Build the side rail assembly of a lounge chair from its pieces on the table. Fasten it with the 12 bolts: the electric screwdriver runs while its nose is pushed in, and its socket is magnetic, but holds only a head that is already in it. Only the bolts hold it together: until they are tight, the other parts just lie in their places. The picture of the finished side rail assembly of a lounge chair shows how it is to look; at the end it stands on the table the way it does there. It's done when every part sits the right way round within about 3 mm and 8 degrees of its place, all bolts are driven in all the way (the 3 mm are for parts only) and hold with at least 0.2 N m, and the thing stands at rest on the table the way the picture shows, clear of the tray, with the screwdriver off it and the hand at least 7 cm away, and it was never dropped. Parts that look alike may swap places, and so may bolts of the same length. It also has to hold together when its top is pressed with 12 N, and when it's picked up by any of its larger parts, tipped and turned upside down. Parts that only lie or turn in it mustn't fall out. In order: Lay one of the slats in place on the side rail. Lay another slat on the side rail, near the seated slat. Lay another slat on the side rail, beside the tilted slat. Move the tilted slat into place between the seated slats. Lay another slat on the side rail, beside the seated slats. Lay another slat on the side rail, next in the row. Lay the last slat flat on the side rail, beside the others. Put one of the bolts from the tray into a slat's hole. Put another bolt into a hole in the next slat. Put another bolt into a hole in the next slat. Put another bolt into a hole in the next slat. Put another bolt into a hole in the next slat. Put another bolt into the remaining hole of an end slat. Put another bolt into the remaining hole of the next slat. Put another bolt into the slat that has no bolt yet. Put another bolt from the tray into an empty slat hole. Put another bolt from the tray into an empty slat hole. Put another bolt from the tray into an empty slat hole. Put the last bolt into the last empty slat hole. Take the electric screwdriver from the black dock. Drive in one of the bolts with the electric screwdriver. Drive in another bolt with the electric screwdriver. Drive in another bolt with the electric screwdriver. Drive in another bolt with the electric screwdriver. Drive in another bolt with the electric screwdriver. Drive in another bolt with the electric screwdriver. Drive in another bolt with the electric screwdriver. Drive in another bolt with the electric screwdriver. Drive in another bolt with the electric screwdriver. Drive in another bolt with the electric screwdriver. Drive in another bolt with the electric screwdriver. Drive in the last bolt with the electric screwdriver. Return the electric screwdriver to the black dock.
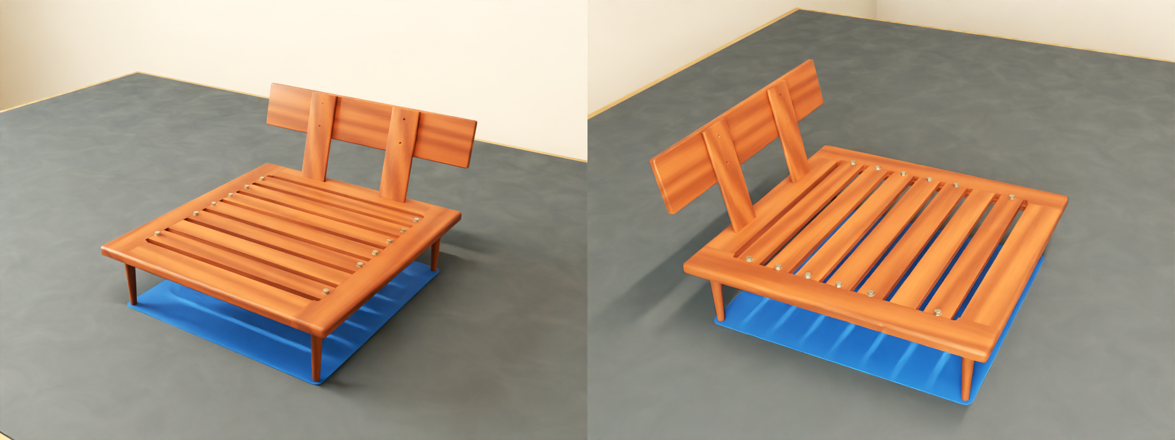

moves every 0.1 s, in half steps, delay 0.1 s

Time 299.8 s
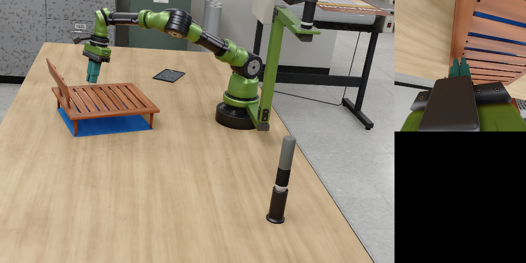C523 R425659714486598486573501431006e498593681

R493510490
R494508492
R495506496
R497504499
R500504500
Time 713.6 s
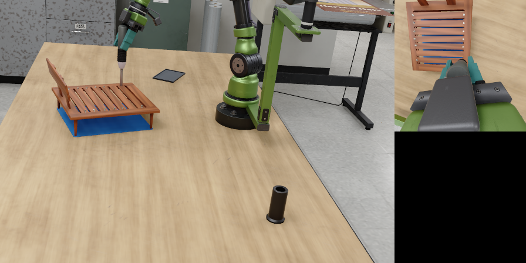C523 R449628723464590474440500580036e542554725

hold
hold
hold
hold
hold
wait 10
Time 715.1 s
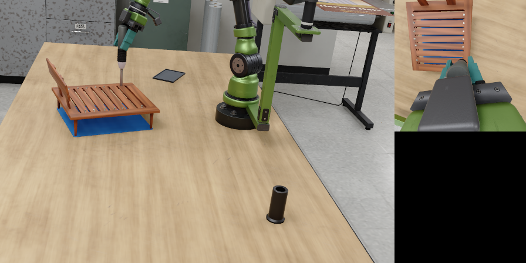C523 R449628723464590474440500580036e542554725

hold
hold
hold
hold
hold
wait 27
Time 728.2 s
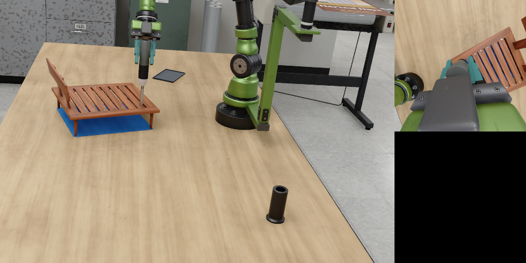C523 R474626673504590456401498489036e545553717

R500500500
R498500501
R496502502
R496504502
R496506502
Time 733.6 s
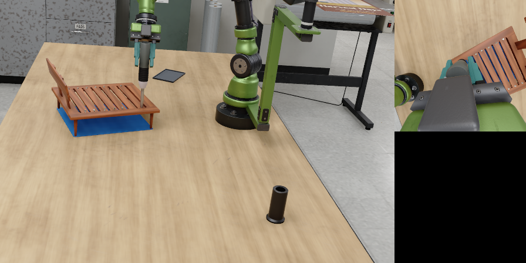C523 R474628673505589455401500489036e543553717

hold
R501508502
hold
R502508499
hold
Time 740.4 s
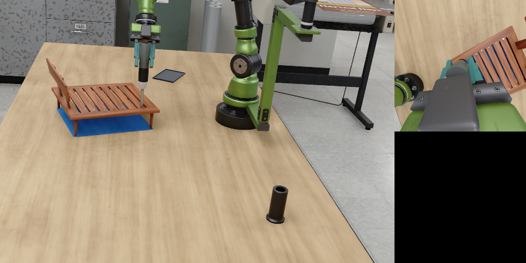C523 R474627673505589455401500489036e544553717

R488468495
R473476487
R456486475e448516526
R447492471
R448494473
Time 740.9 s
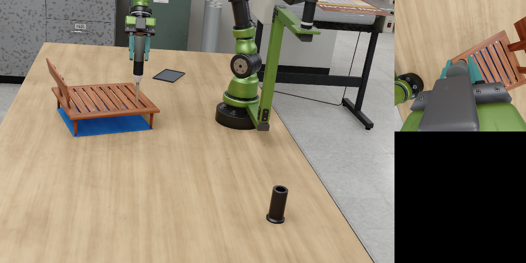C523 R467622670505590456401500489036e534556721

R460496475
R473496482
R487496491
hold
hold
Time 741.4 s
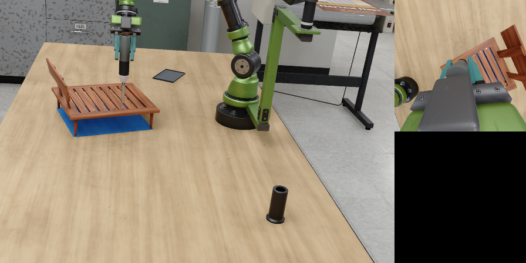C523 R459621665505590456401500489036e527559721

hold
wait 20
R501502502
R501510506
R502516508
R501516506
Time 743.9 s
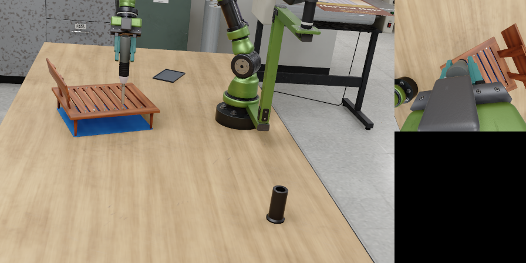C523 R460624666505590456401500489036e527559722

R499512503
R500508500
R500504500
R497504499
R497506499
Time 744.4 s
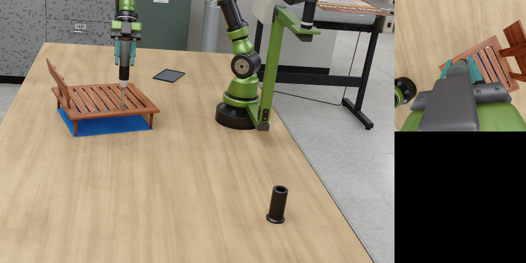C523 R459626666504590456401499489036e527559722

R498510501
R498512501
hold
R500506500
R503502501
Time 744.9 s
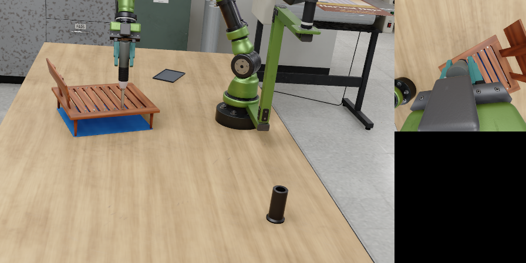C523 R459627666505590456401500489036e526560722

R505498502
R505498502
R505500502
hold
hold
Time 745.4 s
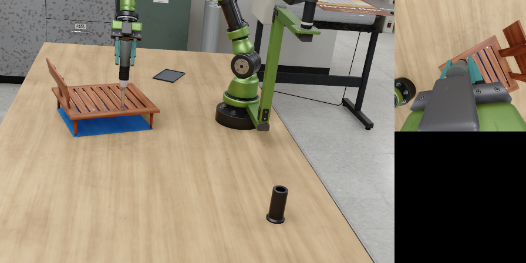C523 R460626666503589455401498489036e528559722

hold
hold
hold
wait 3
R503500501
R504500500
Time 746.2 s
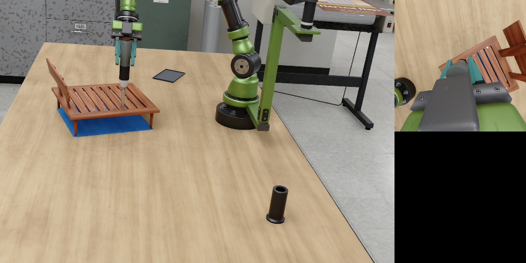C523 R460626666503589455401498489036e528559722

R505500502
R504500500
hold
hold
R503500501
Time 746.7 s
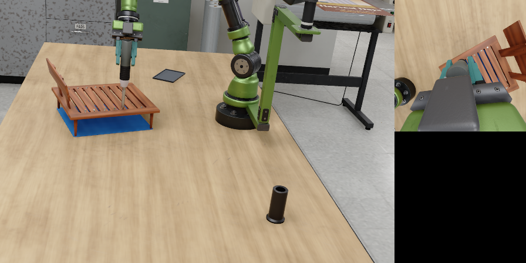C523 R460626666503589455401498489036e528559722

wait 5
R502500499
R497500499
R495500498
R495504498
R496508497
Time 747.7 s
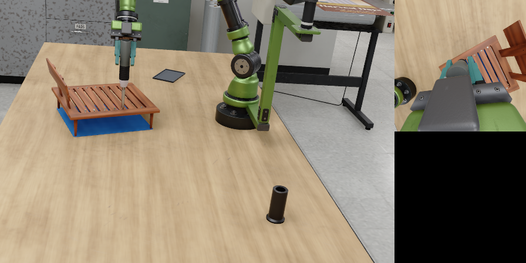C523 R459626666504590456401499489036e527559722

R499512498
R499512498
R499510498
R502508499
R503502501
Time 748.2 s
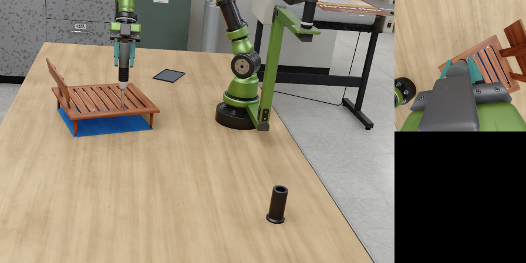C523 R459627666504590456401500489036e526560722

R505498502
R505498502
R505498502
R505498502
hold
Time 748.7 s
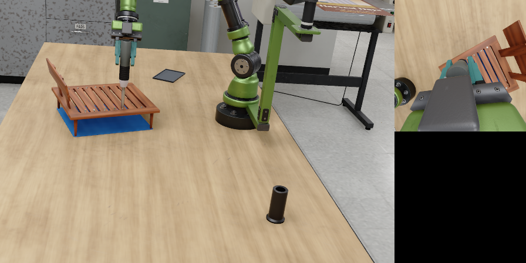C523 R460626666503589455401498489036e528559722

hold
hold
hold
hold
hold
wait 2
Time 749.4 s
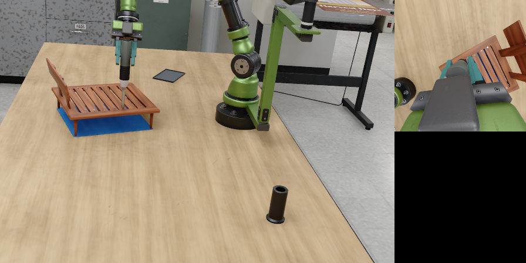C523 R460626666503589455401498489036e528559722

R500500500
R496500500
R496502500
R497506499
R497510499
R500512500
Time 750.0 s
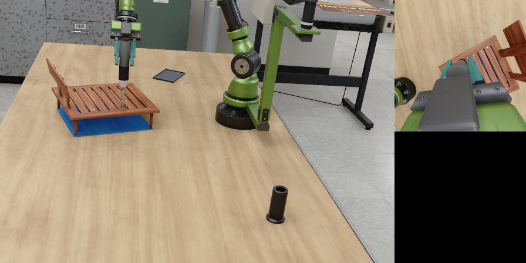C523 R459627666504590456401499489036e526560722

R498510501
hold
R501502502
R504498503
R504498503
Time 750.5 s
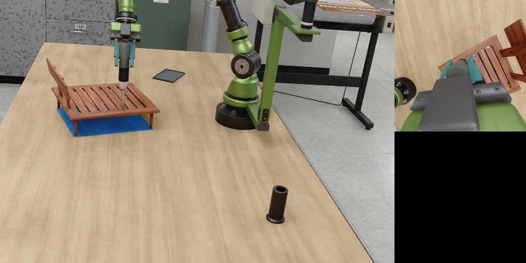C523 R459627666505589455401500489036e527559722

R504498503
R504498503
hold
R503498501
hold
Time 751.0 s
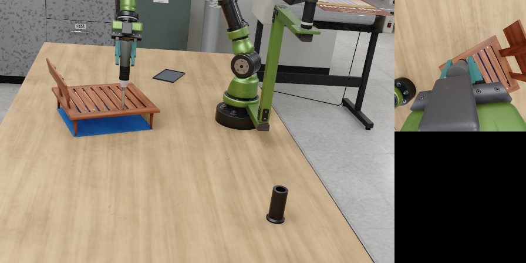C523 R460626667504589455401499489036e528559722

hold
hold
hold
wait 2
R503500501
R505504502
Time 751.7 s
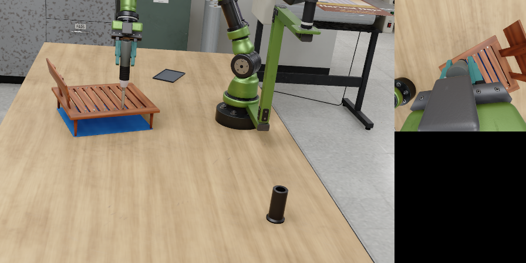C523 R460626666504589455401498489036e528559722

R505506502
R505508502
R503510501
R503512501
hold
